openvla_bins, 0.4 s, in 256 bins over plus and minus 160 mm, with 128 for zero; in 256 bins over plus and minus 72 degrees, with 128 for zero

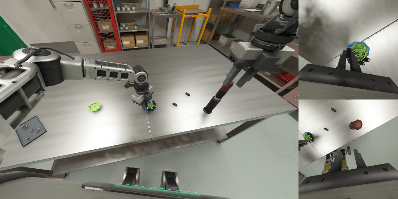R 291 -58 342, 0 64 77, 100 7 -6, 34. L -22 40 568, 10 69 71, 62 -60 50, 13. Base. Head 5 50. Camera 494, 0 -64 -77

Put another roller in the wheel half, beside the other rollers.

128 128 128 128 128 128 80 129 129 129 125 131 126 19 128 128 128 128 128
